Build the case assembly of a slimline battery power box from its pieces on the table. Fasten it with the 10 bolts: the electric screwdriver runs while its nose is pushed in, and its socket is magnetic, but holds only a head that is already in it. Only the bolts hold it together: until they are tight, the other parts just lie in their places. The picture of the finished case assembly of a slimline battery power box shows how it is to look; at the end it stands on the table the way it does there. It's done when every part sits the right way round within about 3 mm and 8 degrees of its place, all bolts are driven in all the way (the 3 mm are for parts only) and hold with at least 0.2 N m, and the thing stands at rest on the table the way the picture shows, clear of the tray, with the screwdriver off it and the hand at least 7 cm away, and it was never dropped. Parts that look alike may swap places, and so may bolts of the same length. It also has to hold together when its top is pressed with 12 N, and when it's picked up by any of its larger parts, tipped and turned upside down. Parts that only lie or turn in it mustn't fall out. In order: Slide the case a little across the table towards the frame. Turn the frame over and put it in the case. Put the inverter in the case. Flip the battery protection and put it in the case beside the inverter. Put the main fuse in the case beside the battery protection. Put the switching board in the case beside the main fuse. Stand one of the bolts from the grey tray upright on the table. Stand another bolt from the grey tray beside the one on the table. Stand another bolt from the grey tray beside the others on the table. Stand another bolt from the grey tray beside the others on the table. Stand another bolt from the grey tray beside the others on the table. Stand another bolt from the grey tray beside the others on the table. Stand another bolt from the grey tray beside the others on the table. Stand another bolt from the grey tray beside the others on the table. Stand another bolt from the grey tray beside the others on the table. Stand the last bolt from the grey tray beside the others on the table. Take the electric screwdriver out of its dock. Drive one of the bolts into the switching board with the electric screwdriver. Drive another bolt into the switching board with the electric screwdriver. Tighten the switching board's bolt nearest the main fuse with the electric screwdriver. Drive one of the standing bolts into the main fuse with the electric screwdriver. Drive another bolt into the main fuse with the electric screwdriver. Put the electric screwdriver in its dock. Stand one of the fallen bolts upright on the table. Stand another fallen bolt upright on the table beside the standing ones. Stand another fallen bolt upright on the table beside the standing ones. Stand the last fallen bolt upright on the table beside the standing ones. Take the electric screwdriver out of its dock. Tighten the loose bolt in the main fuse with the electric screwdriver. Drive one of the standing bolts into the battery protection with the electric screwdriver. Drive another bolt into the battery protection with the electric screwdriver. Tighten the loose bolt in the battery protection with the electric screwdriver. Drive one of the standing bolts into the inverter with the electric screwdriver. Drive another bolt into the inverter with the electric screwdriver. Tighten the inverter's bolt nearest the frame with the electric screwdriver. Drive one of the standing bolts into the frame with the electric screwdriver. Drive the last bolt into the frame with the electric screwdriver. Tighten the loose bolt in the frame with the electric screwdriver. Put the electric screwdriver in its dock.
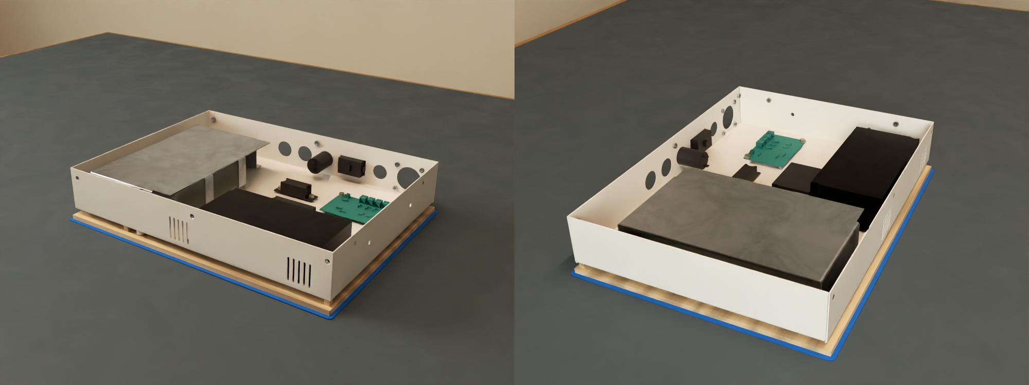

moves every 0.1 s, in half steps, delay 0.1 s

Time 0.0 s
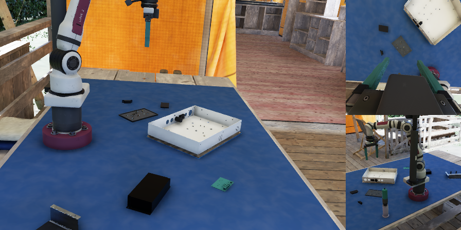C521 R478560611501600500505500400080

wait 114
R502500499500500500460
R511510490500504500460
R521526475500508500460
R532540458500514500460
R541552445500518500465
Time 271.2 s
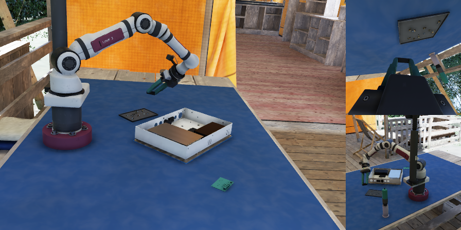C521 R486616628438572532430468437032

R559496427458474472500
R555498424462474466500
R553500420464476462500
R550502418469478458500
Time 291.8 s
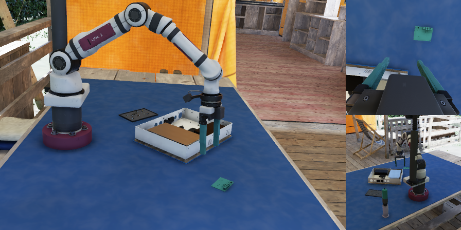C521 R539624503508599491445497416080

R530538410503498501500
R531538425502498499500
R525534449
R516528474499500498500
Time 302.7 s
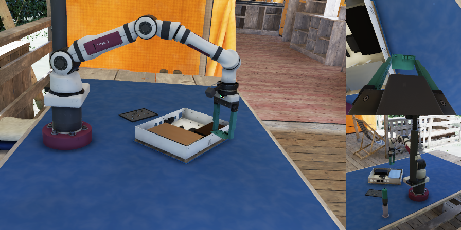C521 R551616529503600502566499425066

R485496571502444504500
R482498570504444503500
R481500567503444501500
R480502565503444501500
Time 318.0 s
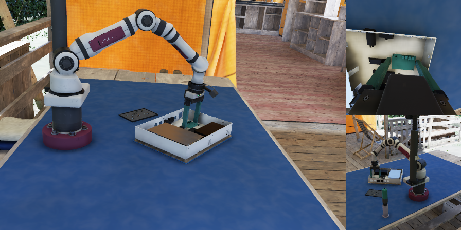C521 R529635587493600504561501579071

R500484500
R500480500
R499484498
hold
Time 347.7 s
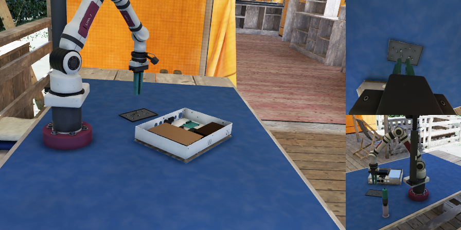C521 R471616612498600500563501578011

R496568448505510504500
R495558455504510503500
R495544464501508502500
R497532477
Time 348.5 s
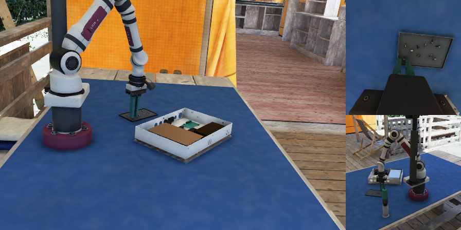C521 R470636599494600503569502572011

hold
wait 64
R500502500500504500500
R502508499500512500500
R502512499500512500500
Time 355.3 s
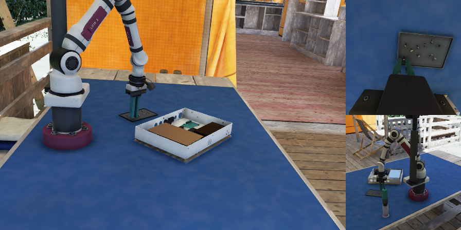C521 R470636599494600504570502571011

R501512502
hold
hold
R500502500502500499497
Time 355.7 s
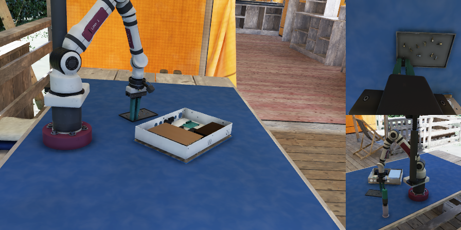C521 R470638599494600504574502567011

hold
hold
R499500498498500501497
hold
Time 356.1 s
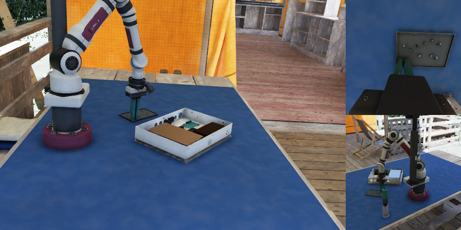C521 R470638599494600505574501567007

hold
hold
hold
hold
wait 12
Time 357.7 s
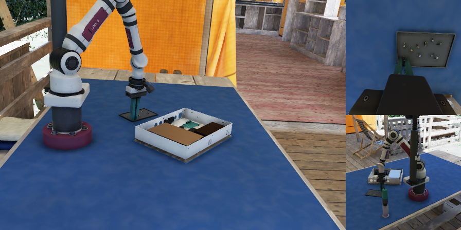C521 R470638598494600504574502567006

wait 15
R501496502
R501488502
R503474501501504502500
R508456498500514504500
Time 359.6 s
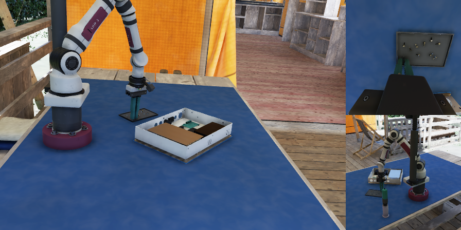C521 R470636599494600504574502567006

R519446497499526507500
R530446493498540510500
R536454490498552513500
R536462488497556515500
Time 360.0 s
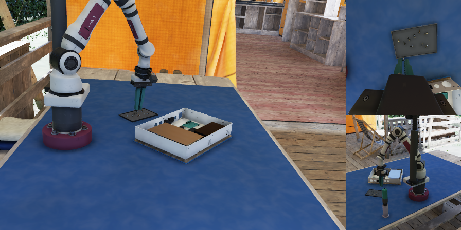C521 R475625597489599506588507547006

R536470488497554515500
R538476487497554515500
R540480486499554516500
R539482484499554516500
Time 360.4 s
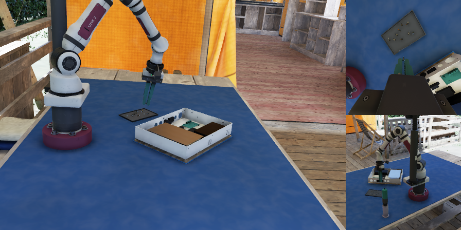C521 R483618594481598510598518507006

R538484482498554514500
R540488481498554514500
R539490480499552516500
R538490478500552518500
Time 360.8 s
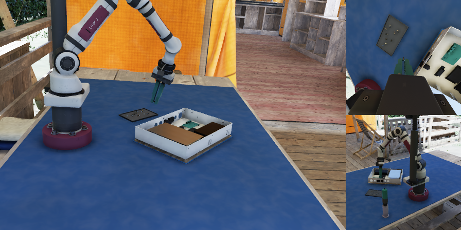C521 R491615590475595519590530467006

R538492478501552515500
R540494477501554515500
R539494475502554517500
R536494474503552519500
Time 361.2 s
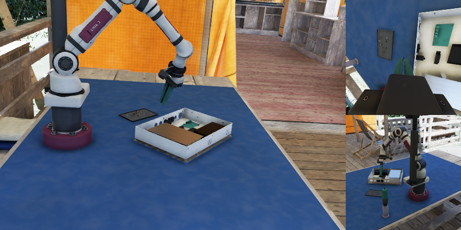C521 R499613584473591531565541435006

R536494474503552519500
R535496473503552519500
R533498469503552519500
R535498468505552518500
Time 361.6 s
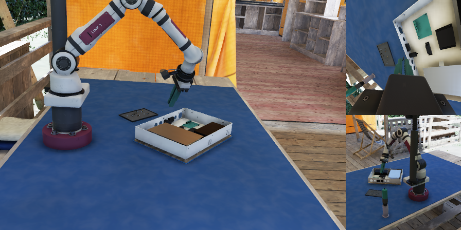C521 R508612578475586545523550416006

R537498467507552519500
R536498465507552519500
R535498464508552520500
R535500464508550520500
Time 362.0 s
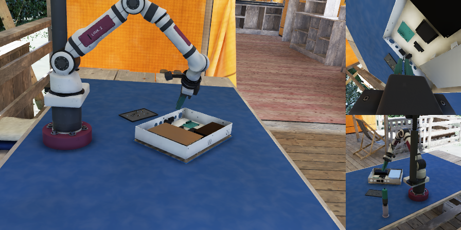C521 R514612571482581557486555418006

R532502463510550520500
R532502461510550520500
R532502458512550519500
R531502457512550519500
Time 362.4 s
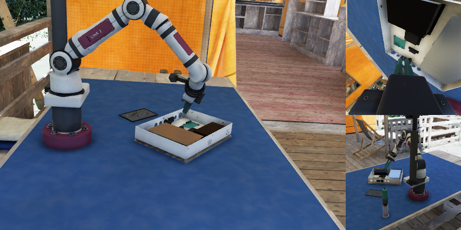C521 R521612563494574567448555435006

R529502456515550519500
R528502454516552518500
R528502454516550518500
R529506451516548518500
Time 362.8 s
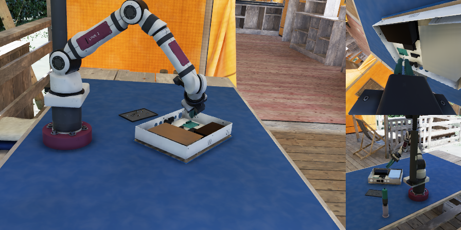C521 R528612552514565575418550472006

R527508448518550518500
R522506448520550517500
R521508446522548516500
R522510443524548515500
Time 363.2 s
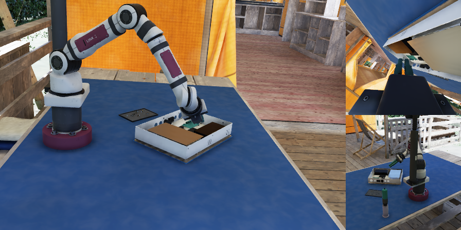C521 R533613543531557576409541507006

R520514442525548514500
R517514442525548514500
R517516442527548513500
R516520440526548511500
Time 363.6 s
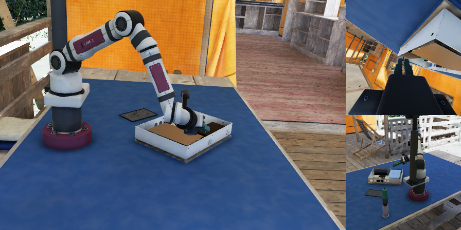C521 R538616530552547571415526546006

R517528437528548510500
R517536437529548508500
R512548442528544506500
R509558452523536506500
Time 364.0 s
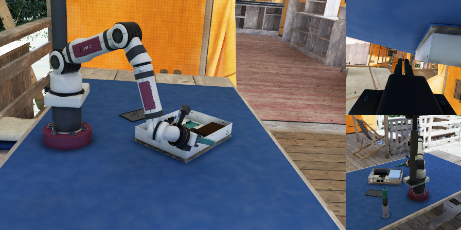C521 R542622517572537558436506576006

R506554468515526503500
R503542485507514501500
R502526495
hold
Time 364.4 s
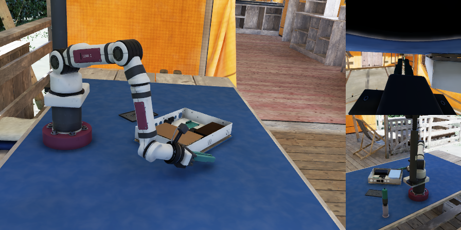C521 R543633511580533550448496585006

R500502500
hold
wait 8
R500504500499500503500
R502506499500502504500
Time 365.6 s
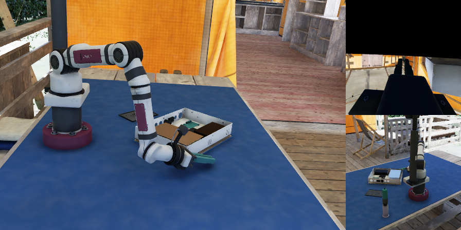C521 R543634511580533550448496586006

R502504499
R500504500
hold
R501502502
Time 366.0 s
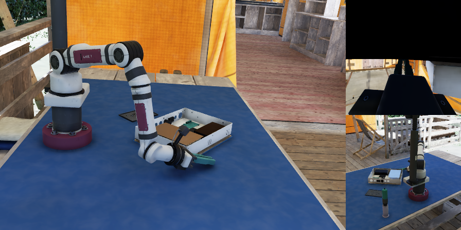C521 R543635511580535549449495586006

R501504502
hold
R498504501
hold
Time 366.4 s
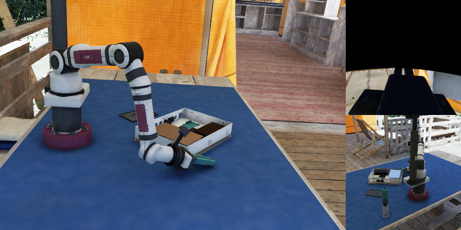C521 R543635511580535549449495586006

R498504501
R498506501
R500500500500500500500
hold
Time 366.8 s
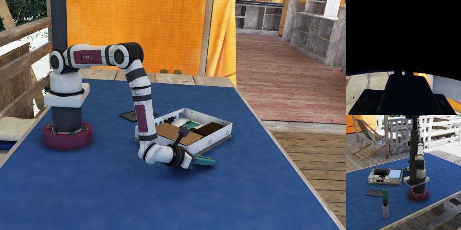C521 R543635511580534549449495586006

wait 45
R500500500500500500505
R498500501
R498500501500498500500
hold
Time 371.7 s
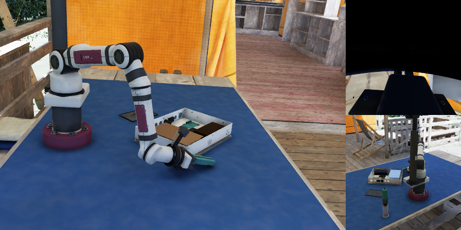C521 R543635511580534549449495586010

hold
R499498498
R493496495
R489494492
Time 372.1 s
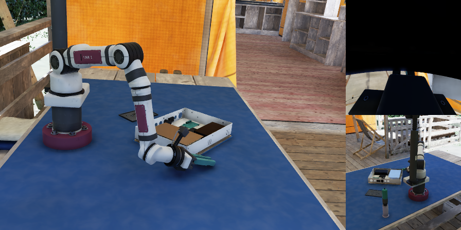C521 R543635511580534550449495586011

R486492490
R486478494499500503500
R488460506500498504500
R495448534498492510500
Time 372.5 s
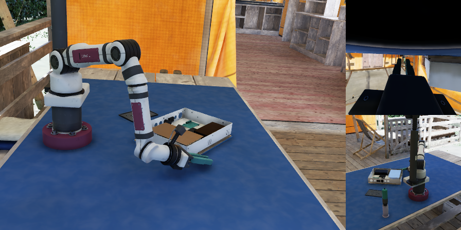C521 R540632509580535549449495586011

R503442566498486517500
R502444587499484523500
R496452597498482526500
R493462603493482526500
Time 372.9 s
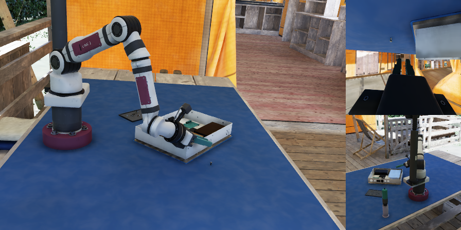C521 R539621522571545554443490582011

R492472606492482527500
R488478606492480527500
R482480604489480526500
R478484604487482527500
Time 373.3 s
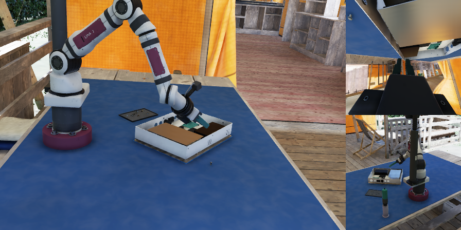C521 R537614544553561559436483575011

R472488607487484527500
R468490607485484524500
R462492605483482523500
R458496601481482524500
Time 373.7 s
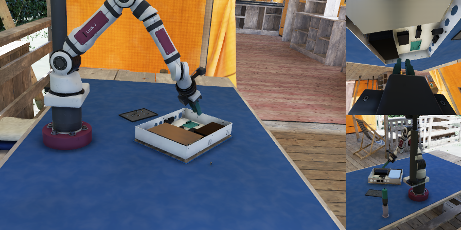C521 R531611567532576556431479569011

R452498597480484522500
R445500594478486518500
R441504590477486517500
R434508586477486517500
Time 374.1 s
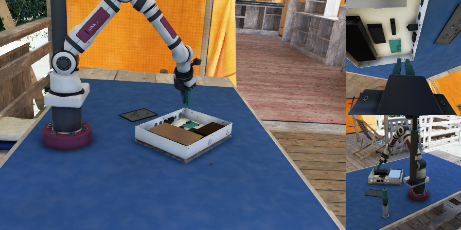C521 R521611587514589544427479565011

R432510585476486515500
R427514581472486512500
R423516574472486510500
R419518569473486509500
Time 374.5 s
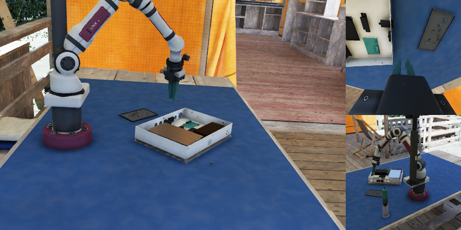C521 R506613605501597526422484561011

R416524564474486507500
R418534559474488502500
R422546554475488500500
R436556542478490500500
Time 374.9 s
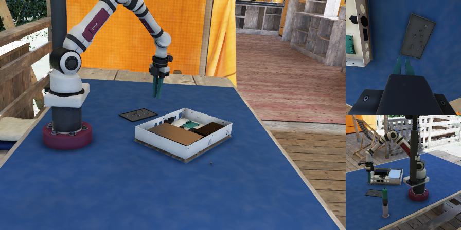C521 R489619619496600505417494555011

R452562529485494501500
R470556516491496500500
R486544507
R496526502
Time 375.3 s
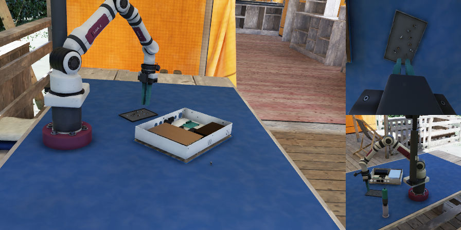C521 R478631626497600491414502551011

hold
hold
hold
hold
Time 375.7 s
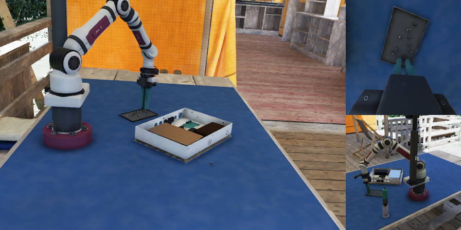C521 R478635626497600491414502551011

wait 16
R498504501
R494510501500498500500
R493516499
R495516498
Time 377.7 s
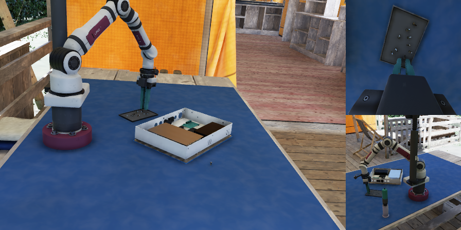C521 R477636626497600491414502550011

R497512499
R500506500
R500504500500500500497
hold
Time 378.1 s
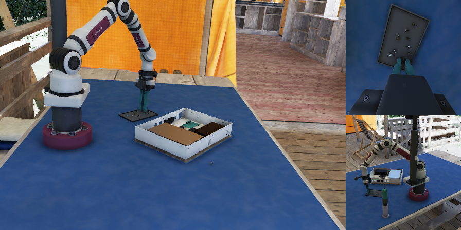C521 R476638626497600491413502550011

hold
R502504499500500500497
hold
hold
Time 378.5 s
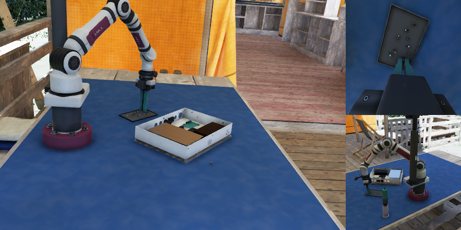C521 R476638626497600491413501550006

R500504500
hold
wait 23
R500498500
R500488500
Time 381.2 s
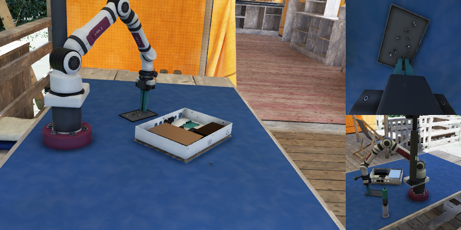C521 R476638626497600491413502550006

R505468497503500501500
R515450494504502500500
R535440484510504502500
R558438472517506502500
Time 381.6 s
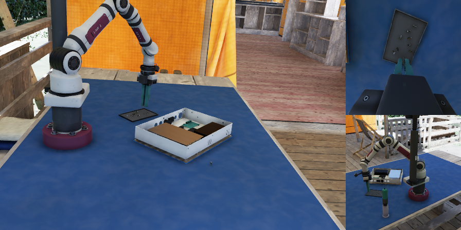C521 R479630625497600494414500551006

R572444460522508500500
R580454449524510499500
R583462443525510496500
R582470441526510493500
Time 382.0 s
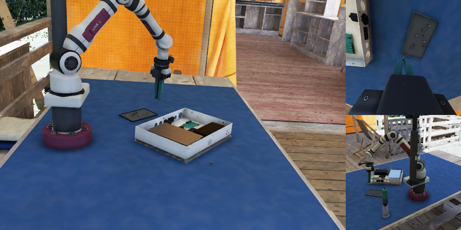C521 R495618616496599512417490555006

R582478437527510491500
R582486432526510489500
R580490429525512487500
R576490424524512485500
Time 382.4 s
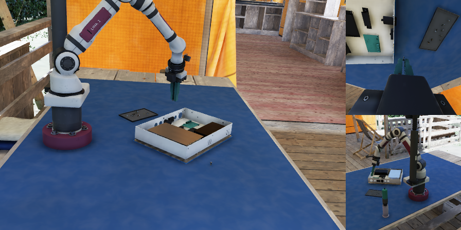C521 R512613602504594533421483558006

R571492420523512483500
R567496416520512483500
R561498409518512479500
R556498403517514477500
